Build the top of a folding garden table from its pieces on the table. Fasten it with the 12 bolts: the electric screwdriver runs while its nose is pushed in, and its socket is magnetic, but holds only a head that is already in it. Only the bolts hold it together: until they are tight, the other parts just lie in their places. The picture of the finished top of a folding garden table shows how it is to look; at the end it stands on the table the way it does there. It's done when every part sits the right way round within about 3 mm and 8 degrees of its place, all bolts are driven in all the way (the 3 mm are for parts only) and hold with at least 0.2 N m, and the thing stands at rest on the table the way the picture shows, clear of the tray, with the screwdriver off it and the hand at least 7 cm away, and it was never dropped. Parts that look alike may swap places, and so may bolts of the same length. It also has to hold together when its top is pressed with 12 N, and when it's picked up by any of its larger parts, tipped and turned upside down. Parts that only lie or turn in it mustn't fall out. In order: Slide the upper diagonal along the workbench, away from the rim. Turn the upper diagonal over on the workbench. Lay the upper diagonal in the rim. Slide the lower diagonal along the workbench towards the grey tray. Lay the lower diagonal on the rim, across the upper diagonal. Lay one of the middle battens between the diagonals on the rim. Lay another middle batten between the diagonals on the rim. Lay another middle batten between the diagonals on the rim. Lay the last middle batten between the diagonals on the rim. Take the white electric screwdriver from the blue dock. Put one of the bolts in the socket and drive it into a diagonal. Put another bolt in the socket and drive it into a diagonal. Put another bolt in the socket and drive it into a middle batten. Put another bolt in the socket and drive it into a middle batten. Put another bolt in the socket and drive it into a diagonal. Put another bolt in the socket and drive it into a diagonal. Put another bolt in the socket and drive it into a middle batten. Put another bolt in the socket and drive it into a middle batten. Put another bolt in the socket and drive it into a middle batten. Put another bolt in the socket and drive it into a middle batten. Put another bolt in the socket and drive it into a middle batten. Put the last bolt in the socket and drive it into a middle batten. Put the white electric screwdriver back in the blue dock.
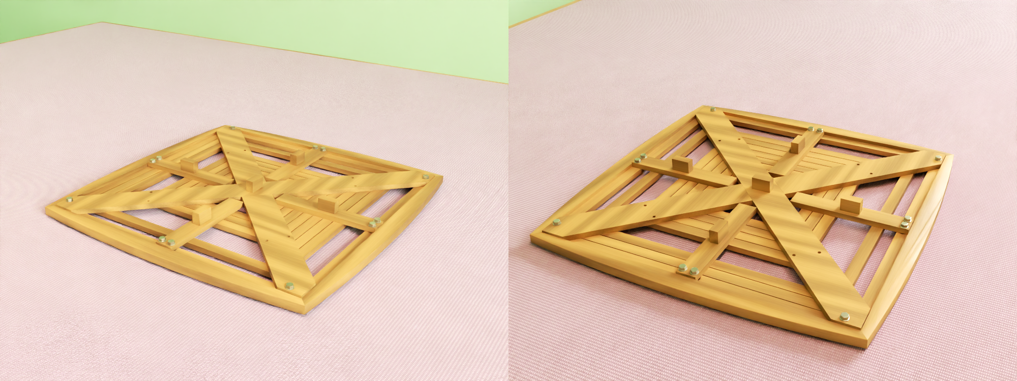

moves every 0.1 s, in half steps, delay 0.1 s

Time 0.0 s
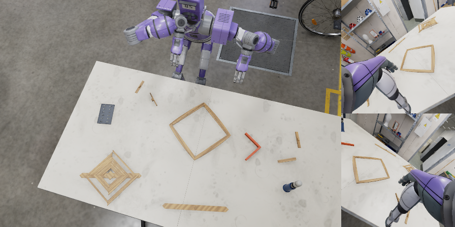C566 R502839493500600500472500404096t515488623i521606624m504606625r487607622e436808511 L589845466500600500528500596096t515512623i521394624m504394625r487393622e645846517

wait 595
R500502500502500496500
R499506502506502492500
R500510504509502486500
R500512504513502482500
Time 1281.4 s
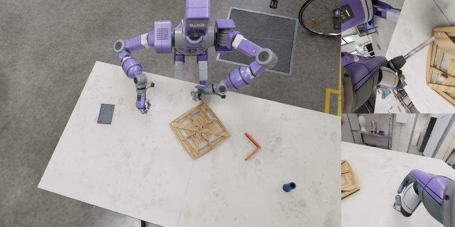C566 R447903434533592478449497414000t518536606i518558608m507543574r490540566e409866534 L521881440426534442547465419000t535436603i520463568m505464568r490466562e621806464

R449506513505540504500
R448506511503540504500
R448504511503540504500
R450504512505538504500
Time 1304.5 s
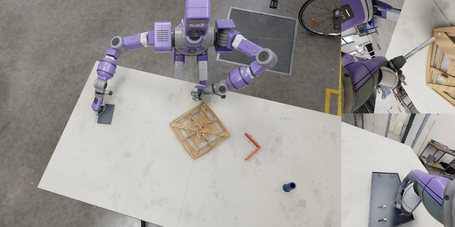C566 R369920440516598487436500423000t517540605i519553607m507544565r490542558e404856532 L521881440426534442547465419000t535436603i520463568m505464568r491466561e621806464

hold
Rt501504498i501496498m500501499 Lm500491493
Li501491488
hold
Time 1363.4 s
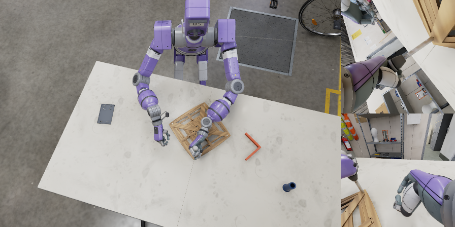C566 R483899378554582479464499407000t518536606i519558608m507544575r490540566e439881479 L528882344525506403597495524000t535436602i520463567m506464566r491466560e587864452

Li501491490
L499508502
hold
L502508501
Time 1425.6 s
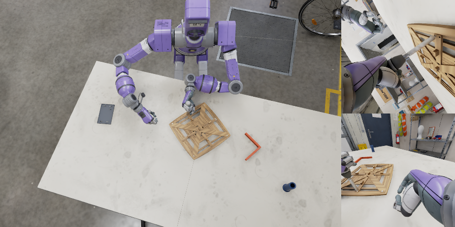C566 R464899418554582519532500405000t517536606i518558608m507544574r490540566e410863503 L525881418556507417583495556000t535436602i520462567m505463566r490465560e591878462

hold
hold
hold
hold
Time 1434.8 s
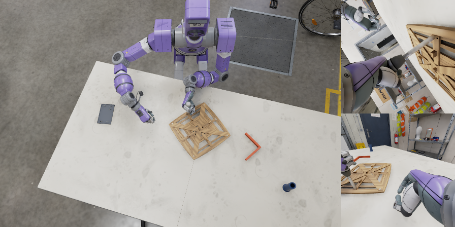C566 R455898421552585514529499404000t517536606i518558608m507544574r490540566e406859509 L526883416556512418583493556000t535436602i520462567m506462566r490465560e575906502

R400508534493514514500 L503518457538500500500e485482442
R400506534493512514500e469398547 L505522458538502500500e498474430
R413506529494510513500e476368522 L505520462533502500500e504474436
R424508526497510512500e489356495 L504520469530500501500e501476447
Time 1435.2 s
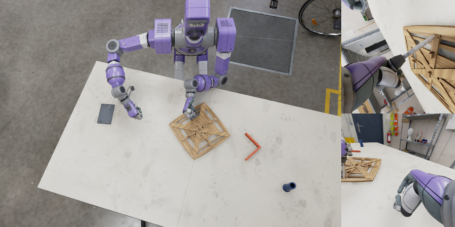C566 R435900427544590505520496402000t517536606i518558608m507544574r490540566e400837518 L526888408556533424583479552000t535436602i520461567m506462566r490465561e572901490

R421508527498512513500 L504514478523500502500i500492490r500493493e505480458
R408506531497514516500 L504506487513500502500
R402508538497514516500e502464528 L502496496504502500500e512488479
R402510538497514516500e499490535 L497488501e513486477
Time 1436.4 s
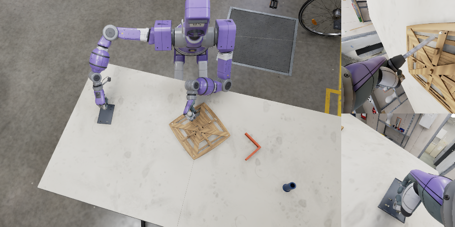C566 R374906448512599498493498400000t517536606i518558608m507544574r490540566e400820527 L526883405555542428583474549000t535436602i520461567m506462566r491465560e576893476

R437536521504510511500
R469544510
R496536500 Lr499493493
R501518498
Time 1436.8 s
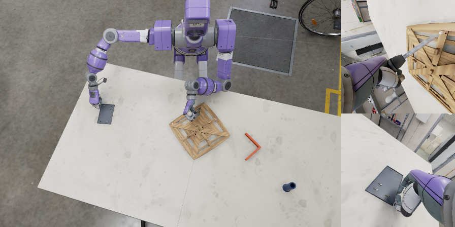C566 R366913451507600499489500401000t517536606i518558608m507544574r490540566e399826525 L526883405555542428583474549000t535436602i520462567m506462566r491465560e576893476

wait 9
Lm499492493
hold
hold
Lm500492494
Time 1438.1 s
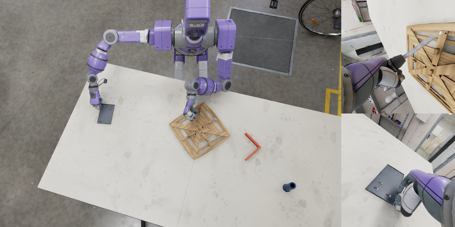C566 R366914451507600499489500401000t517536606i518558608m507544574r490540566e399826525 L526883405555542428583474549000t535436602i520462567m506463566r491465560e575893476

hold
hold
hold
hold
hold
hold
hold
hold
hold
Lm501492494
hold
hold
Lm500492494r500493493
hold
hold
hold
hold
hold
Lm499492494
hold
hold
hold
hold
hold
hold
hold
hold
hold
Lr499493493
Lm500492495
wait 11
Lm501492494
Li501492490
hold
Lm500492494
Lr500492494
hold
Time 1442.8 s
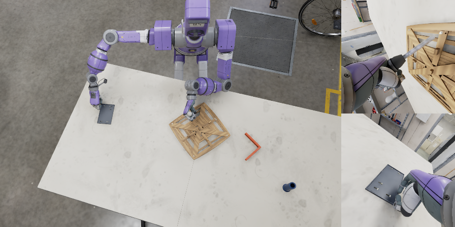C566 R366914451507600499489500401000t517536606i518558608m507544574r490540566e399826525 L526883405555542428583474549000t535436602i520462567m506463566r491465560e575893476

hold
Lm499492494
hold
hold
Lr499493493
hold
hold
hold
hold
hold
hold
hold
hold
hold
hold
hold
hold
hold
Lm500492494
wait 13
Li500492490
hold
hold
hold
hold
Lm501492495
hold
hold
hold
Li501492490m500492494
R502500501500504500500
R507500499500512500500 Lm499492494
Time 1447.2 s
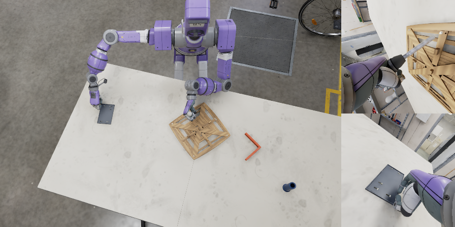C566 R366914451507600499488500401000t517536606i518558608m507544574r490540566e399826525 L526883405555542428583474549000t535436602i520462567m506462566r490465560e575893476

R512500499500520500500
R514500498502528501500
R518500500502532501500
R518500500500534500500
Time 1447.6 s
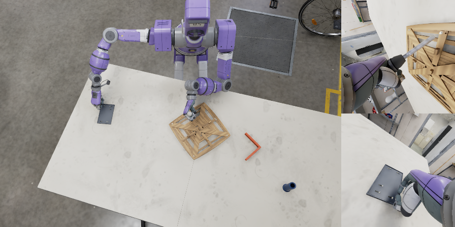C566 R369914451506600499470501405000t517536606i518558608m507544574r490540566e400820525 L526883405555542428583474549000t535436602i520462567m505462566r490465560e575893476

R519498498498532499500
R518500495498528499500
R518500495500526500500
R520504496500526500500
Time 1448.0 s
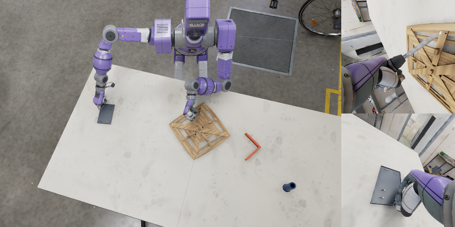C566 R372914450506600496451500413000t517536606i518558608m507544574r490540566e403809515 L526883405555542428583474549000t535436602i520462567m505462566r490465560e575893476

R520504496500530500500e536450402
R519502498500528500500
R517502497502524501500
R511502501502516501500e526486450
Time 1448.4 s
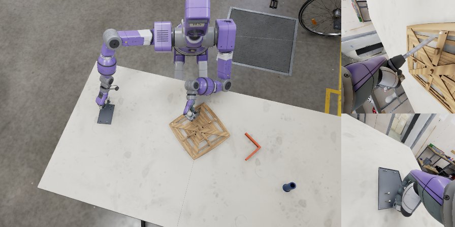C566 R376914449505600495435500424000t517536606i518558608m507544574r490540566e409801497 L526883405555542428583474549000t535436602i520462567m505462566r490465560e576893476

hold
hold
hold
hold
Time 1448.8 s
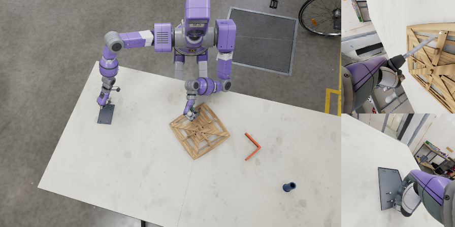C566 R377914449505600496433500426000t517536606i518558608m507544574r490540566e411800494 L526883405555542428583474549000t535436602i520462567m506463566r490465560e575894476

hold
hold
hold
hold
hold
hold
hold
hold
hold
hold
hold
hold
hold
Lm501492494
hold
hold
Lm500492494
hold
hold
hold
Lm499492494
hold
hold
hold
hold
hold
hold
hold
hold
hold
Lm500492494
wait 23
Lm501492494
hold
hold
Lm500492494
hold
hold
hold
Lm499492494
Li501493490
hold
hold
hold
hold
hold
hold
hold
Li501492490
Lm500492494
hold
hold
hold
hold
hold
hold
hold
hold
hold
hold
hold
hold
hold
R500492500 Li500492490
R500472500e511478501
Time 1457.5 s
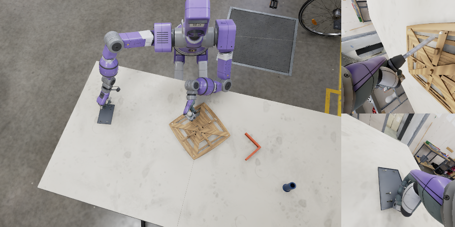C566 R377914449505600496433500426000t517536606i518558608m507544574r490540566e411800495 L526883405555542428583474549000t535436602i520462566m505463566r490465560e575894476

R500450500e518458504
R500430500
R500414500
R500410500
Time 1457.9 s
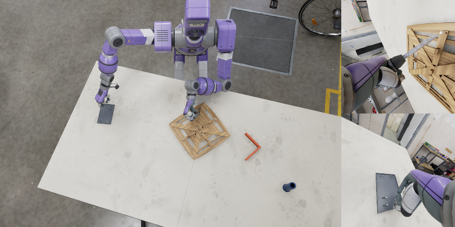C566 R377901449504600495433500426000t517536606i518558608m507544574r490540566e415790498 L526883405555542428583474549000t535436602i520462567m505463566r490465560e576893476

R500412500 Li501492490
R500430500
R500452500
R500476500
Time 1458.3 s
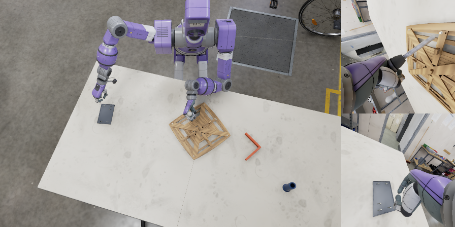C566 R377887449504600495433500426000t517536606i518558608m507544574r490540566e419781504 L526883405555542428583474549000t535436602i520462566m505463566r490465560e576893476

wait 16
Lm501492494
hold
hold
Lm500492494
hold
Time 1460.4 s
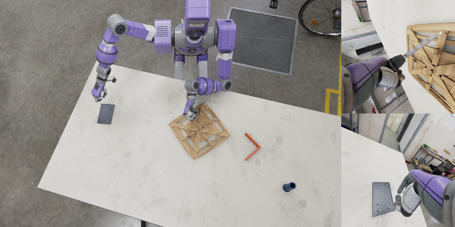C566 R377885449505600496433500426000t517536606i518558608m507544574r490540566e420780506 L526883405555542428583474549000t535436602i520462566m505463566r490465560e575893476

hold
hold
Lm499492494
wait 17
R503502499 Lm500492494
R510506498500498496500
R521516492502494492500 Li501492491
R537526487503488488500
R553536481505482485500
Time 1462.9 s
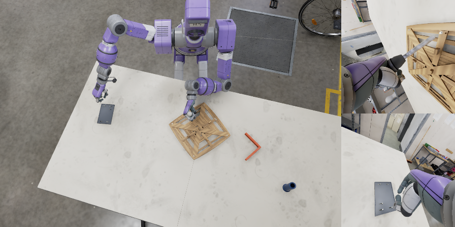C566 R380887448508600497435503424000t517536606i518558608m507544574r490540566e418782507 L526883405555542428583474549000t535436602i520462567m505463566r490465560e576893476

R569540475505476480500
R582542472505472480500e461550521
R590538470505468480500
R593532467504464482500
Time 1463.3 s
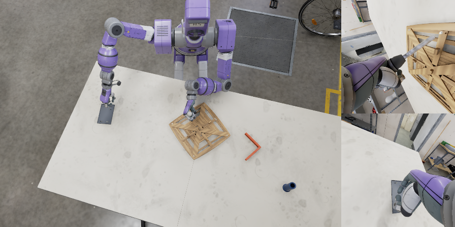C566 R395895443521598503450514414000t517536606i518558608m507544574r490540566e411792510 L526883405555542428583474549000t535436602i520462567m505463566r490465560e576893476

R594524461501462483500e458582524
R589514458497462488500e458594527
R577502455492464494500e464602525
R563490450488468501500e470606521
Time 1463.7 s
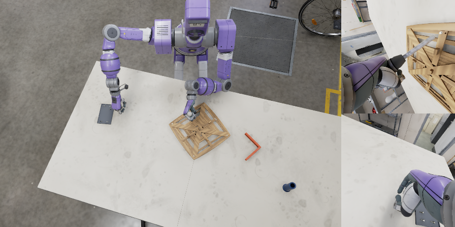C566 R414900435529595511477518404000t517536606i518558608m507544574r490540566e403809515 L526883405555542428583474549000t535436602i520462567m505463566r490465560e575893476

R546480445486476507500e479614517
R523470442481486511500e488616512 Le500502500
R504464444481494513500e497616507
R479450446479506517500e506612505
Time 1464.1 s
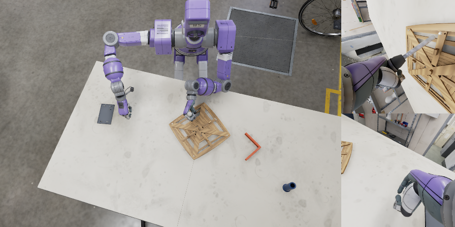C566 R422895423522597504491506401000t518536606i518558608m507544574r490540566e400833517 L526883405555542428583474549000t535436602i520462567m505463566r490465560e575893476

R460458459482518516500e515616501
R440454467480528515500e525614499 Lm501492495
R428462483483536512500e531610495
R420470500488544507500e537600491 Li500492490
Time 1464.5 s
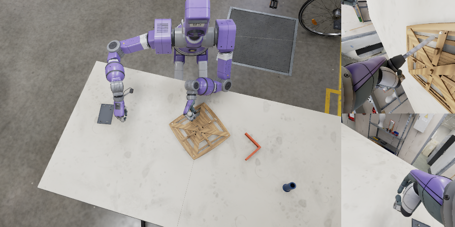C566 R412885415512599488477491403000t518536606i518558608m507544574r490540566e404856517 L526883405555542428583474549000t535436602i520462567m506462566r490465560e575893476

R417484516492548503500e544594488
R419496530496550498500e546582487
R427508541501550494500e547572485 Lm499492494
R438518546504548491500e545562484
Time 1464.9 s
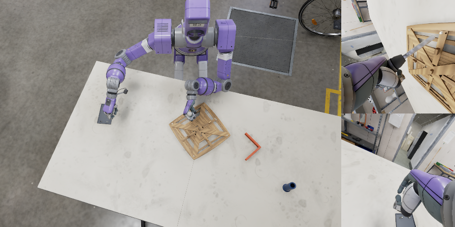C566 R395882418506598480446487417000t518536606i518558608m507544574r490540566e414874514 L526883405555542428583474549000t535436602i520462567m506462567r490465560e575894476

R451526547505542489500e542552487
R462530546505536489500e538542489
R471528542507530490500e533532491 Li501492490
R481524535506524492500e527524491
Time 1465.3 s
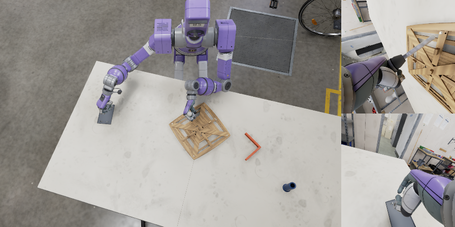C566 R386887427509598481425494434000t518536606i518558608m507544574r490540566e420882512 L526883405555542428583474549000t535436602i520462567m505462566r490465560e575894476

R489518523505516494500
R495510511504508497500
R498502504
hold
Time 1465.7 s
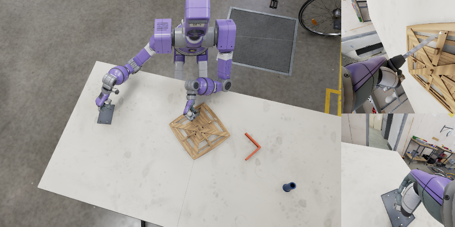C566 R383891433512598483417500445000t518536606i518558608m507544574r490540566e424886512 L526883405555542428583474549000t535436602i520462567m505462566r490465560e575893476

R500500500500500500500
R500500500
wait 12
Lr500492494
hold
hold
